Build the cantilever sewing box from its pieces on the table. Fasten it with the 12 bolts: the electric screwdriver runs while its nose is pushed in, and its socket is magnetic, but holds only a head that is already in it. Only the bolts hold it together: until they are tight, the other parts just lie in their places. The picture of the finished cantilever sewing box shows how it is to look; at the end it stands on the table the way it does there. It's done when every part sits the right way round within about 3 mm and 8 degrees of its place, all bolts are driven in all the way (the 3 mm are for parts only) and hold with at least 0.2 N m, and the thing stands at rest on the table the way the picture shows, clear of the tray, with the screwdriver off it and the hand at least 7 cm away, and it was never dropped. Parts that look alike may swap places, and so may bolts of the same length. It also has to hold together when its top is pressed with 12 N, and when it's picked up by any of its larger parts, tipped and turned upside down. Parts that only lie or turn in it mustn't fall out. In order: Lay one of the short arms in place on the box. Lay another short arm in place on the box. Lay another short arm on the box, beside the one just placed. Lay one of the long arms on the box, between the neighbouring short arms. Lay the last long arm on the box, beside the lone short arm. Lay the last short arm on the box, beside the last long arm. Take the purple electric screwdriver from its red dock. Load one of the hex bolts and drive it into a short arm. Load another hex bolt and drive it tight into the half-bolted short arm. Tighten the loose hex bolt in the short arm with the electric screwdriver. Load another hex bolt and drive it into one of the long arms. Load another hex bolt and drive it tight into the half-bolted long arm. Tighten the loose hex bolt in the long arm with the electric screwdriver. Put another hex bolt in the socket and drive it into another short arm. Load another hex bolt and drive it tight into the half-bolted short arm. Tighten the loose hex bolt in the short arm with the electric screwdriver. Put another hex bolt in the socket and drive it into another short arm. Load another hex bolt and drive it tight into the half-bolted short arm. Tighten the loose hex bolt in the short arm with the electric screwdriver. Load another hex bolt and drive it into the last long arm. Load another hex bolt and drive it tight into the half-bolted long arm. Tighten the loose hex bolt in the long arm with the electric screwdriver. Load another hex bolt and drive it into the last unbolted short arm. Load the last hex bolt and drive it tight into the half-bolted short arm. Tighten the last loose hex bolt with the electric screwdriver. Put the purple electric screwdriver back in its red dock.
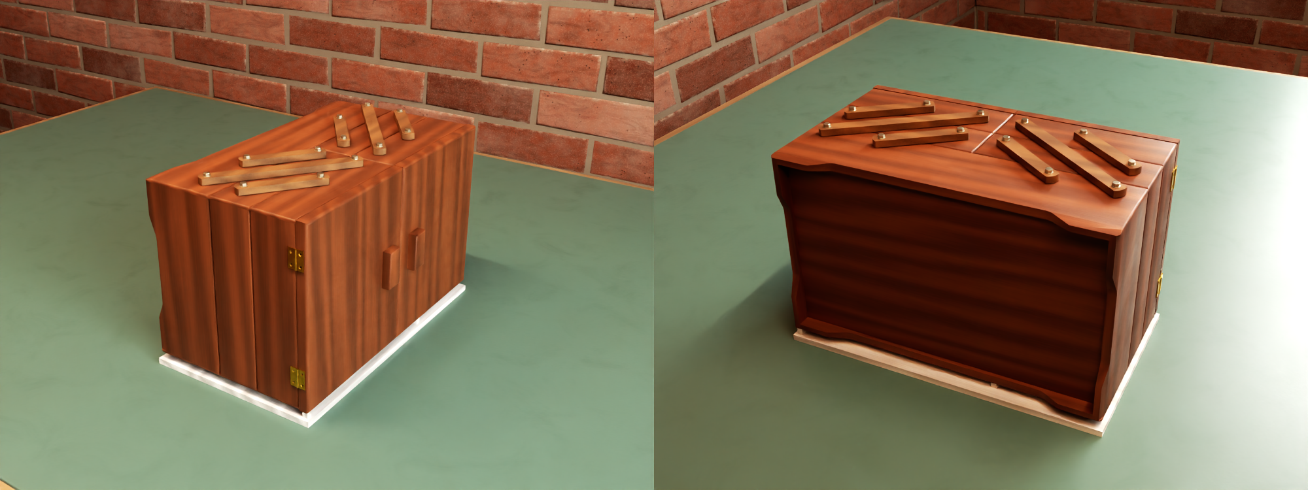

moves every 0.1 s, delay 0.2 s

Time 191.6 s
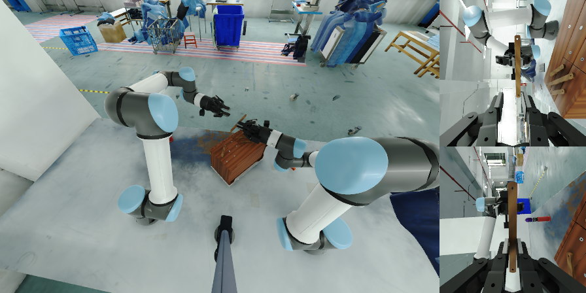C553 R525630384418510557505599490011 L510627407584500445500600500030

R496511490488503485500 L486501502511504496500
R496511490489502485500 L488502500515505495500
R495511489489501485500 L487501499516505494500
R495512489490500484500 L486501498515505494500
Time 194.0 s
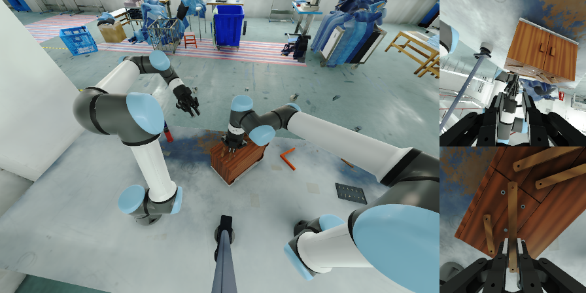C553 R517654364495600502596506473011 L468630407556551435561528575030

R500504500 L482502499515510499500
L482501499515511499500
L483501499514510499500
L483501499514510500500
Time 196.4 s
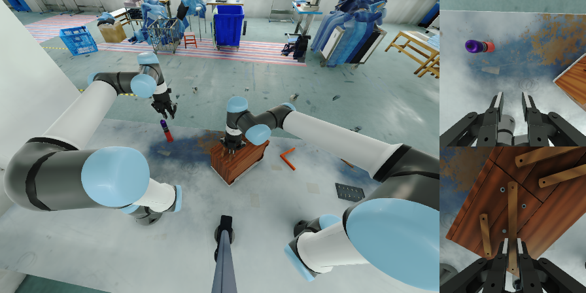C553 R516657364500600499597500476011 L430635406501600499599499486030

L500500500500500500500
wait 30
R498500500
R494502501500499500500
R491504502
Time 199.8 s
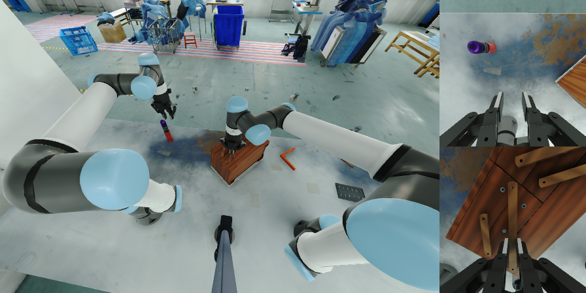C553 R516657364500600499597500476011 L430635406500600500599500485030

R492507502
R495508501
R498507500
R499505500
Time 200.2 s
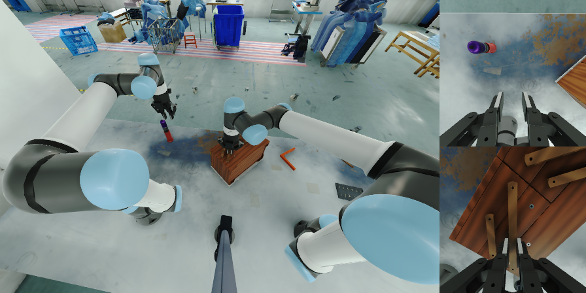C553 R513658365500600499597500477011 L430635406500600500599500485030

R500503500
hold
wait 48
R500503500500500500514
R500503500500500500508
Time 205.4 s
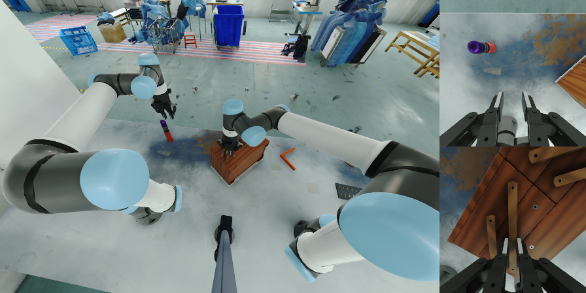C553 R513660365500600499597500477011 L430635406500600500599500485030

hold
hold
hold
hold
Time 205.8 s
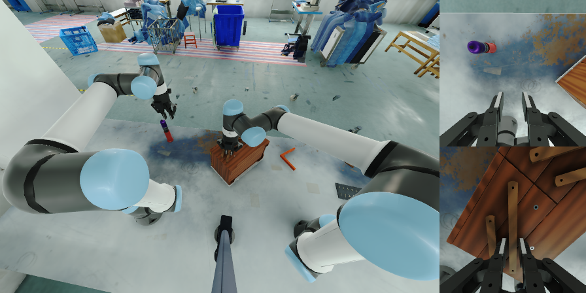C553 R513661365500600499597500477019 L430635406500600500599500485030

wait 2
R500499500
R500496499
R501492500500500500511
R505487501500502500500
R513485501500505500500
R525486501500509500500
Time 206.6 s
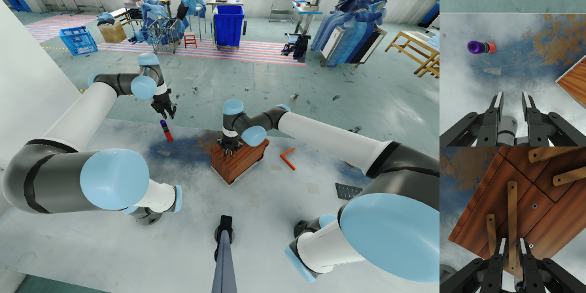C553 R513659364500600499597500477022 L430635406500600500599500485030

R537489502499513500500
R545493502499515500500
R550496503500516500500
R552497503500516499500
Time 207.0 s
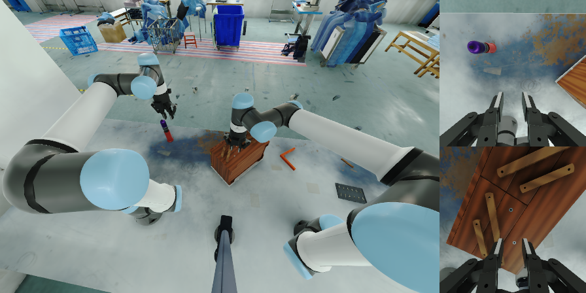C553 R523653365499600499593500464030 L430635406500600500599500485030

R551498503500515499500
R551500503500516499500
R551502503500516499500
R550503502500516499500
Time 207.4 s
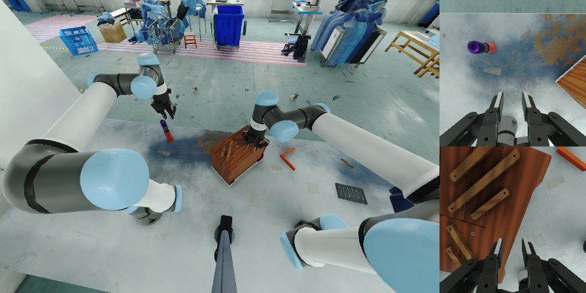C553 R545652366499600499583501444030 L430635406500600500599500485030

R550504502500516499500
R548506502500515499500
R549509503499515499500
R550511503499515499500
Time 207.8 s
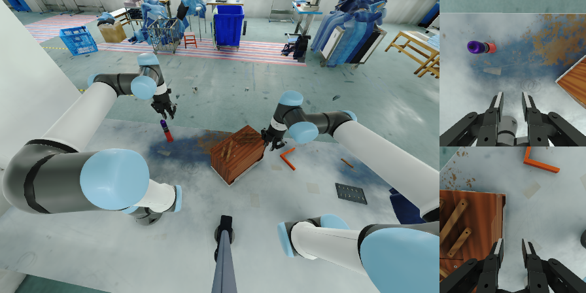C553 R567653367498600500566501425030 L430635406500600500599500485030

R551513502500516498500
R550515501500516498500
R548517501500516499500
R546521502500515499500
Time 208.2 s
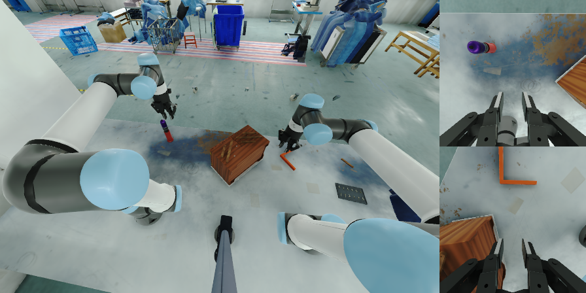C553 R589657368498600499547500412030 L430635406500600500599500485030

R545524503500515499500
R546525503500516499500
R545522504500515499500
R546520504500515499500
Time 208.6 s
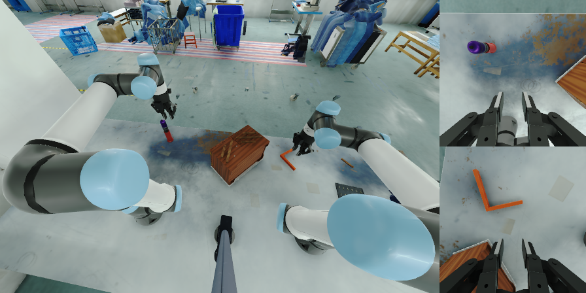C553 R609666369498600499525500403030 L430635406500600500599500485030

R546518504500516498500
R547516505500516498500
R548515506500516499500
R548515506501515499500
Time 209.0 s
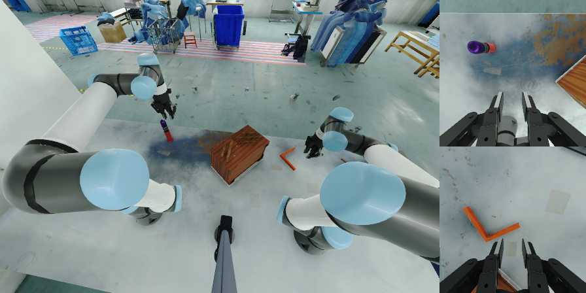C553 R629675370498600499502499400030 L430635406500600500599500485030

R548516507501515499500
R550516509500516499500
R551515510500516499500
R551513508500515499500
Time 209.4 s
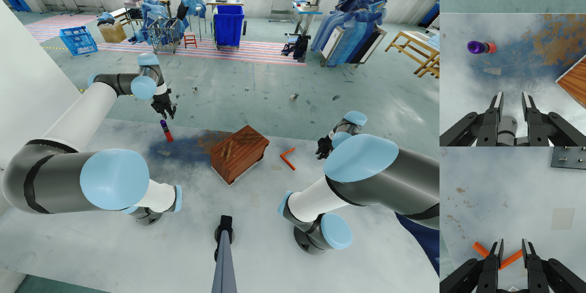C553 R650682373498600500478500402030 L430635406500600500599500485030

R550510507500515499500
R550509508500516499500
R550510509500516499500
R549509508500515499500
